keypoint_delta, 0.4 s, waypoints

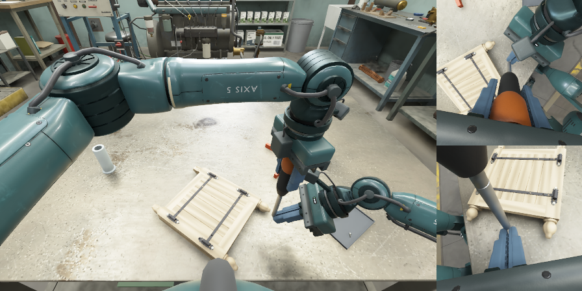R 156 477 268, -72 69 13, 18 0 98, 2. L 141 318 269, 1 100 1, 26 1 -97, 37. Base. Head 0 41. Camera 580, 0 66 75, 100 0 0

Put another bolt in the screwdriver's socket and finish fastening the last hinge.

R500500500497500486503501515 L500498501498500507502500489 B500499501
